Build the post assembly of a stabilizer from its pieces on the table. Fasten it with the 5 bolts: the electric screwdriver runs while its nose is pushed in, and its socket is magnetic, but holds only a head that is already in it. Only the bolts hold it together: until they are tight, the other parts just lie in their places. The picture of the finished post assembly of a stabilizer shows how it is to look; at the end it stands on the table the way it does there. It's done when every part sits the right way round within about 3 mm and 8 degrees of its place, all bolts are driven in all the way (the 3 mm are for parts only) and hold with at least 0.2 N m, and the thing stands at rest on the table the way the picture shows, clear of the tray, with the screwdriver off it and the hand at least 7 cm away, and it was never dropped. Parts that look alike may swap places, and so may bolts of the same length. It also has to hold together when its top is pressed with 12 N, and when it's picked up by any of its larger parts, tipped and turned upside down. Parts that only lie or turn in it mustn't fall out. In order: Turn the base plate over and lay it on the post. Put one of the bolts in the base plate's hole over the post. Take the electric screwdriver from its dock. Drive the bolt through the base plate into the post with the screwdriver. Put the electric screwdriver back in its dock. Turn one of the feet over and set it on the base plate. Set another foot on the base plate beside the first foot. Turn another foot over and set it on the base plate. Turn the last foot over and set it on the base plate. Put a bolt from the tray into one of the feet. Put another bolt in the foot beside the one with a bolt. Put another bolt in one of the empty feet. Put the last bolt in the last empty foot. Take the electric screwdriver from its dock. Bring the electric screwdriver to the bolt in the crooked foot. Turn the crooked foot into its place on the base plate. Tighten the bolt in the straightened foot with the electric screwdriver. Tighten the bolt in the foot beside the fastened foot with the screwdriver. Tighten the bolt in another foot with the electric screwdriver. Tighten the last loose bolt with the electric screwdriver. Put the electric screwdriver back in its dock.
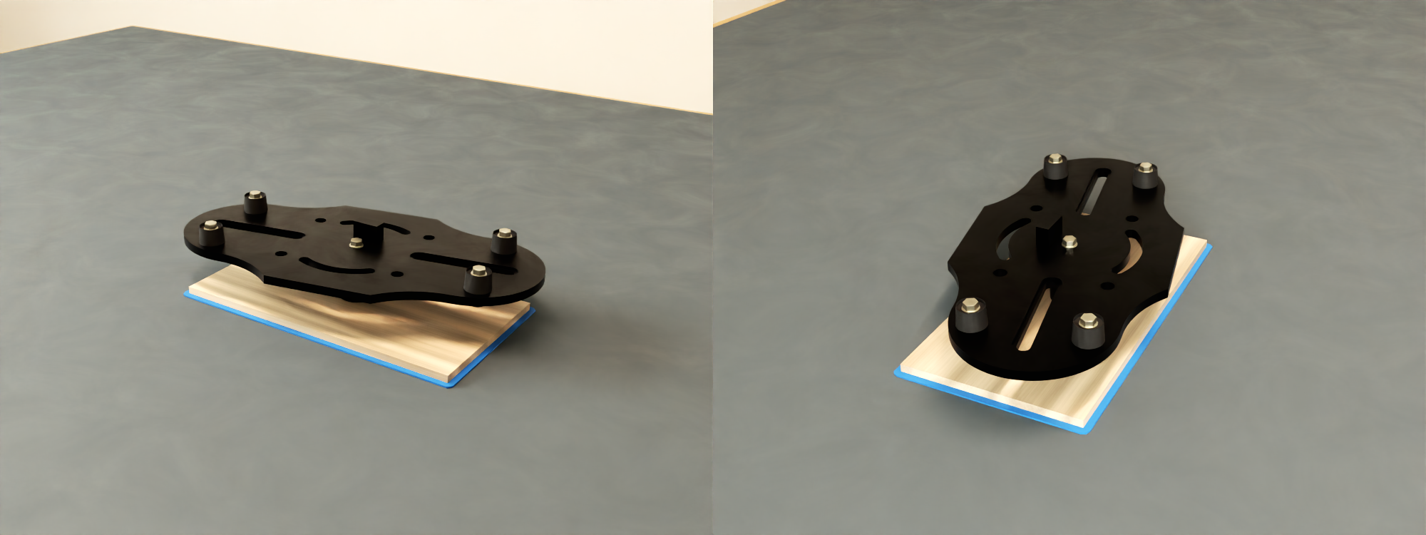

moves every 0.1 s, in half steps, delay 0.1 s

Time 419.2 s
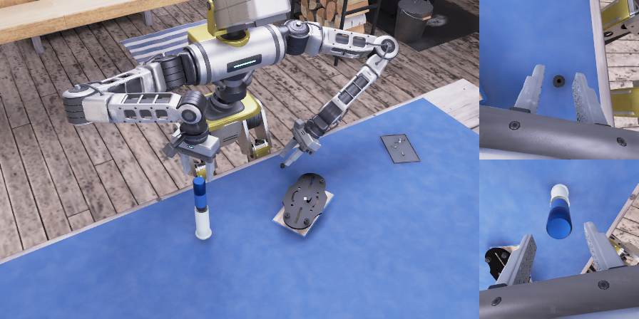C543 R472711466501600500411501545058e402667483 L535765537435573481472500596034e618693593

L499508502
hold
hold
L500500500500500500503
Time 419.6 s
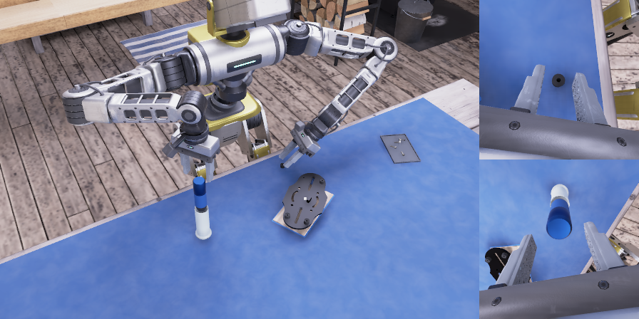C543 R472711466501600500411501545058e402667483 L535765537435573481472500596034e618693593

hold
L500500500500500500494
hold
hold
